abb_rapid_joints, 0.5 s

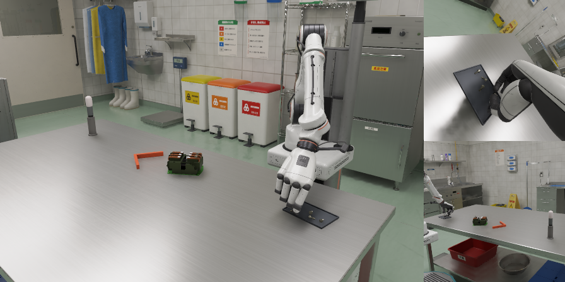R joints -31 16 118 -59 21 53, 586 260 9, 4 -13 -99, 95 30 0, 1, tips 24 50 155, 25 83 157, 9 62 106, -14 58 93, -31 56 84. Torso joints 367. Base. Camera 1534 721 598, -72 -62 -33, -65 76 -1
MoveAbsJ [-30.6,15.7,118.1,-59.0,20.5,53.1], vmax, fine, tool0;
g_MoveTo 0.7;
Set_thumb [24.0,50.5,154.8];
Set_index [25.4,82.8,157.1];
Set_middle [8.9,62.2,105.9];
Set_ring [-14.3,57.5,93.5];
Set_little [-30.5,56.0,84.4];
Set_torso [366.8];
Set_base [0.0,0.0,0.0];

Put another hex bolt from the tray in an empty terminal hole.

MoveAbsJ [-30.6,15.6,118.3,-59.3,20.5,53.5], vmax, fine, tool0;
g_MoveTo 0.9;
Set_thumb [24.1,50.5,154.8];
Set_index [25.2,83.1,157.1];
Set_middle [8.8,62.2,105.8];
Set_ring [-14.2,57.5,93.6];
Set_little [-30.4,56.0,84.0];
Set_base [0.0,-0.1,0.0];
